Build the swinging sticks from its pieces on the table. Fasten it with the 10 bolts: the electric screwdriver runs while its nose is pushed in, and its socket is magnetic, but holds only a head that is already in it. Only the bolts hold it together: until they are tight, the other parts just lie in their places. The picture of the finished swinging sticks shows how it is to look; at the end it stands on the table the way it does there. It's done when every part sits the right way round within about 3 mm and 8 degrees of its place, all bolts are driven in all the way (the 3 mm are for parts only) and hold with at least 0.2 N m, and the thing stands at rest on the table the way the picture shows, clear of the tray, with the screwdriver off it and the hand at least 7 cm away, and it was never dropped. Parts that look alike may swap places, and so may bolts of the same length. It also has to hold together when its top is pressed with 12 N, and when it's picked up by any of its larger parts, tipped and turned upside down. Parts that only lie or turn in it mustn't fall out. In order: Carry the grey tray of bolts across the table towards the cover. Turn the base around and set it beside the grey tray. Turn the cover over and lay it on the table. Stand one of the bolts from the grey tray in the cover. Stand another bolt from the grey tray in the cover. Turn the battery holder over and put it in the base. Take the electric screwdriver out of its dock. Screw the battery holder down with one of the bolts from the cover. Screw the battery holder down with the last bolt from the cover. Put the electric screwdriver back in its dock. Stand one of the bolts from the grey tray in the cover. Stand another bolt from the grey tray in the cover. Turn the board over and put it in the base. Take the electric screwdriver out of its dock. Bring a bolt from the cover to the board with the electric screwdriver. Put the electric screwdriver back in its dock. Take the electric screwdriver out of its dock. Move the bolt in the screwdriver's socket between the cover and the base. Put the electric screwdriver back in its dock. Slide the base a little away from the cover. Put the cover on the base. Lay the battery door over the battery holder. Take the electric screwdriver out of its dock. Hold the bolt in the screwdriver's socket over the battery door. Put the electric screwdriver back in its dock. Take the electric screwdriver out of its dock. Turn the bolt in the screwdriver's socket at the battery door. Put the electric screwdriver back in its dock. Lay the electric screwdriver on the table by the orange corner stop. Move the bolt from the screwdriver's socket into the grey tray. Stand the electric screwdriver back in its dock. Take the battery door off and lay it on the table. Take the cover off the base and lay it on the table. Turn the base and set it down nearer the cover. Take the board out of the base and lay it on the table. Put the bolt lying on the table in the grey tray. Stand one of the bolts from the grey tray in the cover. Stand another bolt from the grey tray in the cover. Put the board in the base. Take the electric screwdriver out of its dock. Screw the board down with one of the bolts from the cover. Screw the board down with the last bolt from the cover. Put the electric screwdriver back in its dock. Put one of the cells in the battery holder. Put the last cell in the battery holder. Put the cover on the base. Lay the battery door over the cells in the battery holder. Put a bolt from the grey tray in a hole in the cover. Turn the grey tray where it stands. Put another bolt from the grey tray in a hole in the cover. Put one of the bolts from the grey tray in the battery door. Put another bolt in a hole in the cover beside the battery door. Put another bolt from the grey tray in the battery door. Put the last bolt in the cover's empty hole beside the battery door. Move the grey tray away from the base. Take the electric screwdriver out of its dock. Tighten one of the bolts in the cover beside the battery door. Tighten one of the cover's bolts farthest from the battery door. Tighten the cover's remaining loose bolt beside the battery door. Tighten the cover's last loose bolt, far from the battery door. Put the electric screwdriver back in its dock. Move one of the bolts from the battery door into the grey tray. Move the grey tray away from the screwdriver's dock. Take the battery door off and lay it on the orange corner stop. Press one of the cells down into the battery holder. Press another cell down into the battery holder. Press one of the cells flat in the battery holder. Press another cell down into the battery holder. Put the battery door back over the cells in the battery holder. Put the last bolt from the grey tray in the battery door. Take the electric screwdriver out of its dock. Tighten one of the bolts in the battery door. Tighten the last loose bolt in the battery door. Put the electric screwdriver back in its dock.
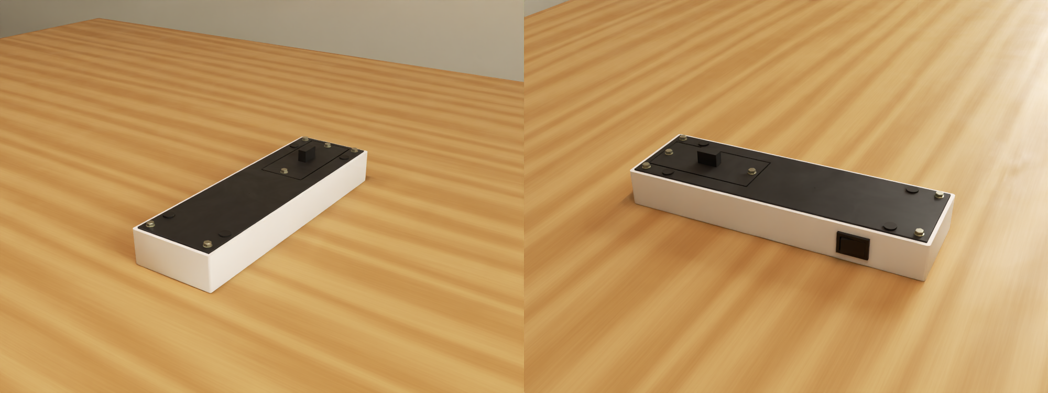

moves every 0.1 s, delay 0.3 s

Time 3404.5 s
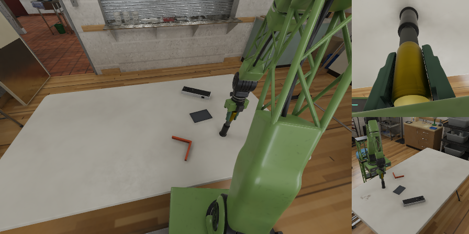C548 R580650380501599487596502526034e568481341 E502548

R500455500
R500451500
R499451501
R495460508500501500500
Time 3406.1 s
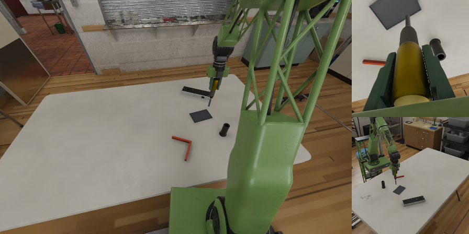C548 R555625422500599486600501508034e553482344 E502548

R474506546501506501500
R474506546501506501500
R474505546500506500500
R474507547500506500500
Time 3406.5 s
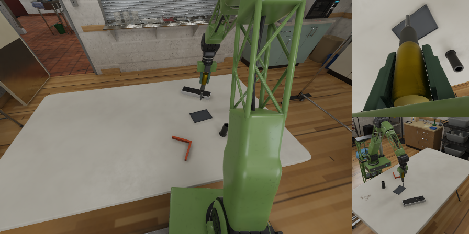C548 R543628443499599485600501499034e547491359 E502548

R475508547501506500500
R475508546501506500500
R474508545500506500500
R474506544500505500500
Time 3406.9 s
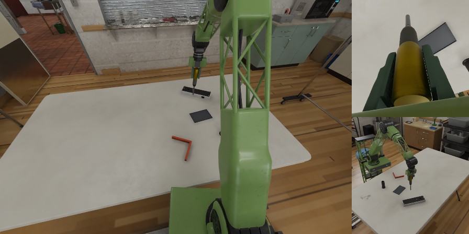C548 R532631463497599485599501489034e541503374 E502548

R475504542500505500500
R479503537500505500500
R485503527500503500500
R491501517501502500500
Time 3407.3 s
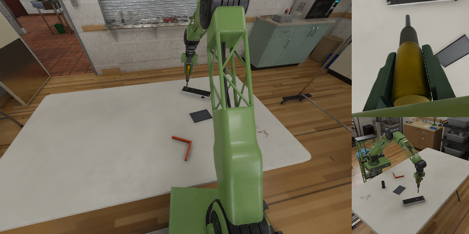C548 R520634483496599484598501481034e535517388 E502548

R497500509
R499499503
hold
R500498500
